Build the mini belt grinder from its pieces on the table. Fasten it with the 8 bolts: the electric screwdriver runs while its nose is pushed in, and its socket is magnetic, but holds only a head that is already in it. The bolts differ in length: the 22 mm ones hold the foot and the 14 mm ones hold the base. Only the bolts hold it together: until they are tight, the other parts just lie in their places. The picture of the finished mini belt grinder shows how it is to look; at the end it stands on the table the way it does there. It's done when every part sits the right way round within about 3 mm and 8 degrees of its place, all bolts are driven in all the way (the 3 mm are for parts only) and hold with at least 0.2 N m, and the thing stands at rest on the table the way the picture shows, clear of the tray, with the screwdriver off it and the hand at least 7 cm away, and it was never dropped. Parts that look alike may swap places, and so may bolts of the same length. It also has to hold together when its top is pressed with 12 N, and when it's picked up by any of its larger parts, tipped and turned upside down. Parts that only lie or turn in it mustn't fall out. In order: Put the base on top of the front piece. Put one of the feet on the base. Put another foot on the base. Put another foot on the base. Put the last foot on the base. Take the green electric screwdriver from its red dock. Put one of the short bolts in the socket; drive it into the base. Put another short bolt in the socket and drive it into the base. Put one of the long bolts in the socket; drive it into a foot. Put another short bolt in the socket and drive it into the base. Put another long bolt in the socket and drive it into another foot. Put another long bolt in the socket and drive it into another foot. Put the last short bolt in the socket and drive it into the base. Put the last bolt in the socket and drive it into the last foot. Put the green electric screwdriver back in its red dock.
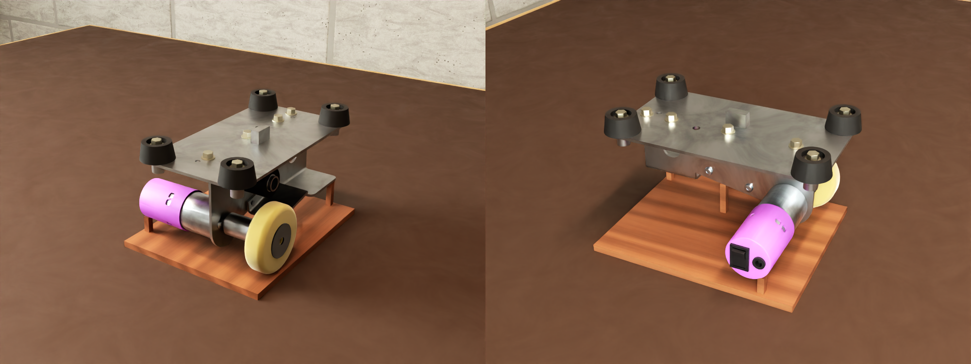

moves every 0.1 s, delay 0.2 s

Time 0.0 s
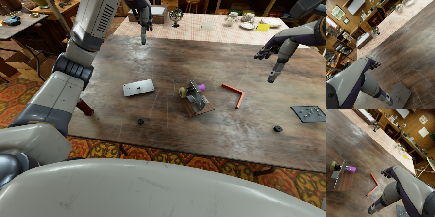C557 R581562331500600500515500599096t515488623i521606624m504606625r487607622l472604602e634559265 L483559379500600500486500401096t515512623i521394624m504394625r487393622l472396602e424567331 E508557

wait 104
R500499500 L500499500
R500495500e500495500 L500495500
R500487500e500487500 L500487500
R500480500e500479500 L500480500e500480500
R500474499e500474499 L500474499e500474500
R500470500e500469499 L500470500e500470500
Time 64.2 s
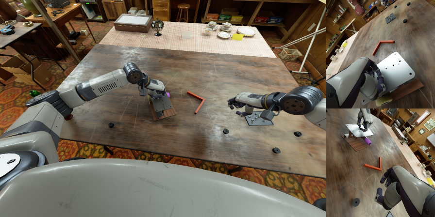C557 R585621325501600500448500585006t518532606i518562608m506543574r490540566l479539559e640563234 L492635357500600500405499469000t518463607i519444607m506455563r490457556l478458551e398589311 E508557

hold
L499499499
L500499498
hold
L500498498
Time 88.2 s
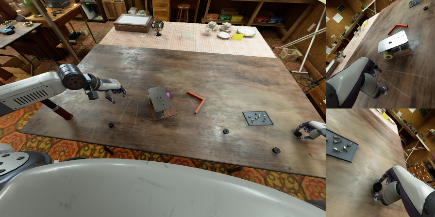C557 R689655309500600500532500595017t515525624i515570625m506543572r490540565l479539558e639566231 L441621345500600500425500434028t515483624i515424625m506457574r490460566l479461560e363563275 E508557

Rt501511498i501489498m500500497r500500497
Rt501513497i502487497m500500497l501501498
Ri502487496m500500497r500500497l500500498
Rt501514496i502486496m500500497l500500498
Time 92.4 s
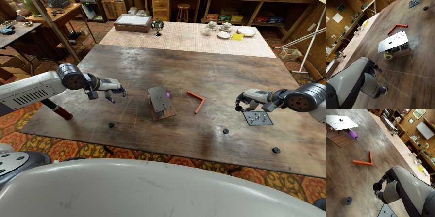C557 R591620330500600500463500593010t515530624i515566625m506545563r490543556l478542551e640562234 L441621345500600500425500434028t515483624i515424625m506457574r490460566l479461560e363563275 E508557

R450499510500486500500
R451499510500486500500
R451499510500487501500e485518539
R450500510500487501500
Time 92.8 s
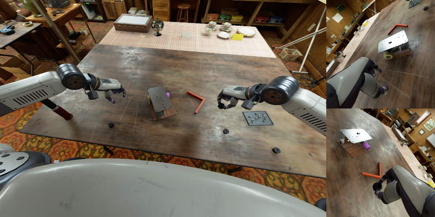C557 R571620334501600500446500584010t515530624i515566625m506545563r490543556l478542551e637573248 L441621345500600500425500434028t515483624i515424625m506457574r490460566l479461560e363563275 E508557

R450500510500487500500
R451501510500488500500
R452503510500488500500
R453506509500490500500
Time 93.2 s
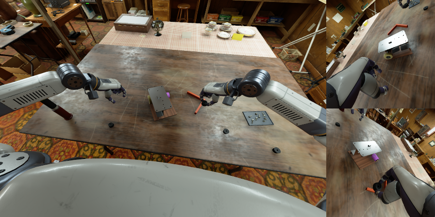C557 R550620338500600500431500573010t515530624i515566625m506545563r490543556l478542551e629580264 L441621345500600500425500434028t515483624i515424625m506457574r490460566l479461560e363563275 E508557

R454510508501491500500
R457511508501493500500
R461511508500494500500
R466510507500495501500
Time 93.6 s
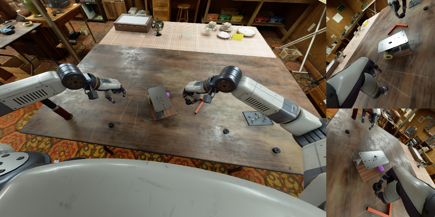C557 R531623342500600500422500562010t515530624i515566625m506545563r490543556l478542551e618587279 L441621345500600500425500434028t515483624i515424625m506457574r490460566l479461560e363563275 E508557

R472509505500496501500
R478507504501497500500
R483505504501498500500
R488503503t500514496
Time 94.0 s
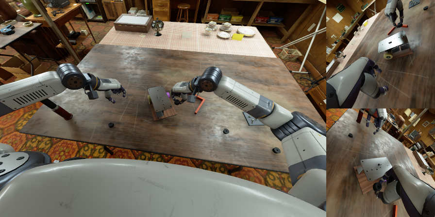C557 R518627345500600500418500557010t515530624i515566625m506545563r490543556l478542551e608591288 L441621345500600500425500434028t515483624i515424625m506457574r490460566l479461560e363563274 E508557

hold
R499500500500500500500
hold
Rt502514496
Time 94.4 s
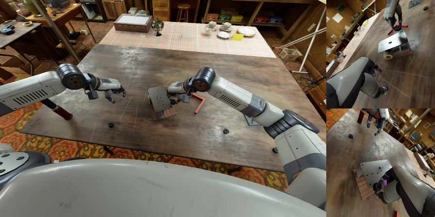C557 R513628346500600501417500556010t514530624i515566625m506545563r490543556l478542551e604592291 L441621345500600500425500434028t515483624i515424625m506457574r490460566l479461560e363563274 E508557

R500500500
hold
hold
hold
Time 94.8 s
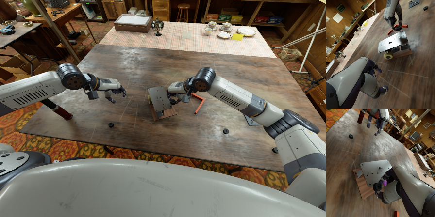C557 R513628346500600501417500556010t514530624i515566625m506545563r490543556l478542551e604592291 L441621345500600500425500434028t515483624i515424625m506457574r490460566l479461560e363563275 E508557

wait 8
R499500499
R496500495499499500500
R494501492
R493502491
R493503492e499499501
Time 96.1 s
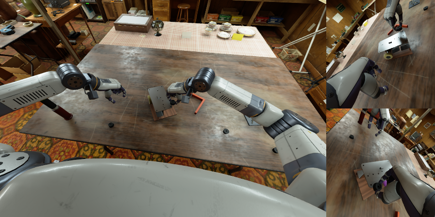C557 R512628345500600500417500555010t514530624i515566625m506545563r490543556l478542551e603592291 L441621345500600500425500434028t515483624i515424625m506457574r490460566l479461560e363563274 E508557

R495504494
R497504497
R499504498
R500503499t502515495
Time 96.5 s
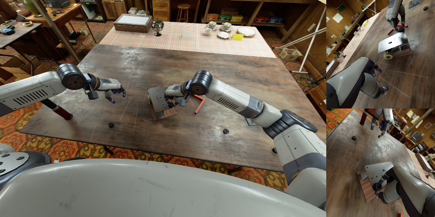C557 R510629342500600500416500555010t514530624i515566625m506545563r490543556l478542551e603593291 L441621345500600500425500434028t515483624i515424625m506457574r490460566l479461560e363563275 E508557

R500503500
R500503501
hold
Rt501508498i501491498
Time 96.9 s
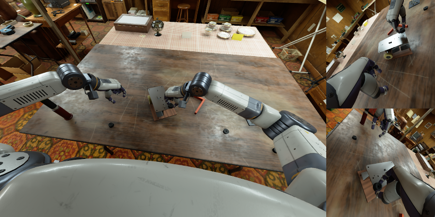C557 R510630342500600500416500555010t514531623i515566625m506545563r490543556l478542551e603594291 L441621345500600500425500434028t515483624i515424625m506457574r490460566l479461560e363563275 E508557

Rt500501500i500498500
Rt500498500i500502500
Rt500496500i500504500
hold
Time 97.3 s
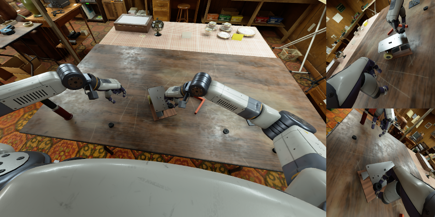C557 R510631342500600500416500555011t514530624i515567625m506545563r490543556l478542551e603594291 L441621345500600500425500434028t515483624i515424625m506457574r490460566l479461560e363563275 E508557

hold
Rt500496500m500499505r500498504l500498504
Ri500501500m500498507r500497506l501497505
Rt501494501i500504501m500499508r500497507l500498507
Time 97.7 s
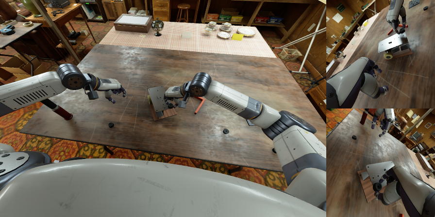C557 R510631342500600500416500555016t514526624i515570625m506545563r490543556l478542551e603594291 L441621345500600500425500434028t515483624i515424625m506457574r490460566l479461560e363563275 E508557

R500498500t501495501m500500506r500499506l500499505
R500496500i500503500m500500505r500500504
Rm500500502r500501503l500500502
Rm500500502
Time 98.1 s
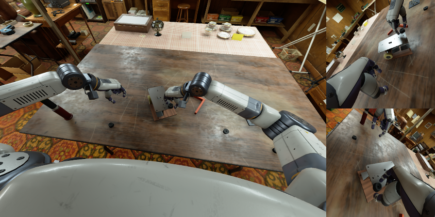C557 R510630342500600500416500555023t515520624i515574626m506543572r490540564l479539558e603594291 L441621345500600500425500434028t515483624i515424625m506457574r490460566l479461560e363563275 E508557

hold
hold
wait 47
R500496500 L498502497500503500500
R500491500 L495504494500506500500
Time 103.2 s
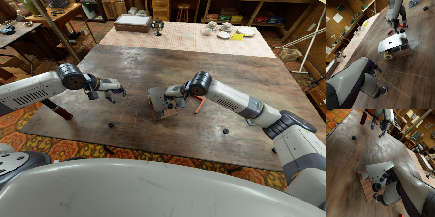C557 R510630342500600500416500555025t515519624i515575625m506543574r490540566l479539559e603593291 L441621345500600500425500434028t515483624i515424625m506457574r490460566l479461560e363563275 E508557

R500486500 L491507490500510500500
R500484499t500498500i500502500 L489510488500513500500
R506487498500501499500 L487512486500515500500
R516493497500502499500i500501500 L485514484500517500500
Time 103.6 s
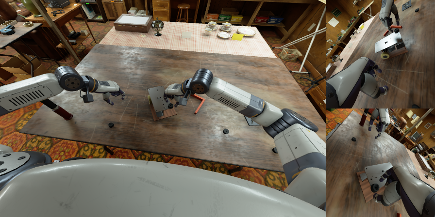C557 R510626342500600500417500555025t515519624i515575625m506543574r490540566l479539559e603592292 L439623342500600500419500442028t515483624i515424625m506457574r490460566l479461560e362561273 E508557

R527498495500504500500 L485514484500518500500
R535499492500506500500 L485514484500518500500
R542499491500507500500 L485514485500518500500
R546499489500507500500 L485516485500517500500
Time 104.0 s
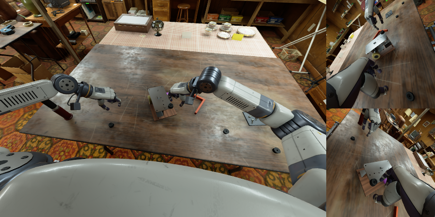C557 R518623340500600500419500558027t515518624i515576625m506543574r490540566l479539559e608590289 L433628336500600501407500463028t515483624i515424625m506457574r490460566l479461560e361558269 E508557

R548498489500508500500 L486519486500515500500
R547498489500508500500 L488522487500513500500
R548499489499508500500 L490522489499511501500
R547499489499508500500 L492521491499508501500
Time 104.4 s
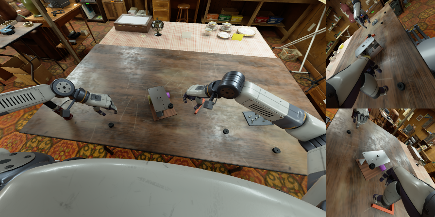C557 R536622336500600501426500567027t515518624i515576625m506543574r490540566l479539559e621587276 L427635330500600501401500485028t515483624i515424625m506457574r490460566l479461560e361557267 E508557

R548499489500508500500 L494518494500506500500
R547500489500508500500 L495514495500504500500
R545499490500507500500 L497508497500503500500
R543499490500507500500
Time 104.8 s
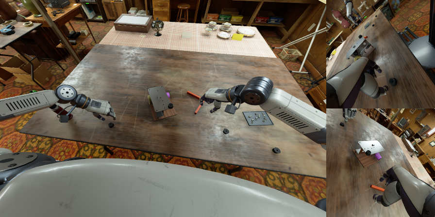C557 R556622331500600500434500575027t515518624i515576625m506543574r490540566l479539559e632580259 L424644327500600501400500496028t515483624i515424625m506457574r490460566l479461560e361559268 E508557

R539498491500507500500
R535499492499506500500
R531498493499505500500
R527499494500504499500
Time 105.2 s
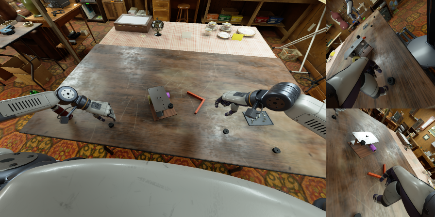C557 R573621327500600500442500581027t515518624i515576625m506543574r490540566l479539559e638571244 L423645326500600500400500498028t515483624i515424625m506457574r490460566l479461560e361560268 E508557

R521499495500504499500 L500500500
R516500496500503500500
R509500498
hold
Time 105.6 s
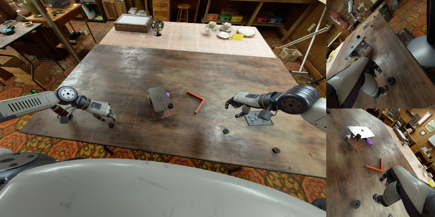C557 R583621325500600500447500584027t515518624i515576625m506543574r490540566l479539559e639565236 L423645326500600500400500498028t515483624i515424625m506457574r490460566l479461560e361560268 E508557

hold
hold
R500500500
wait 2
L499506497
L498514494500499500500
L498520493
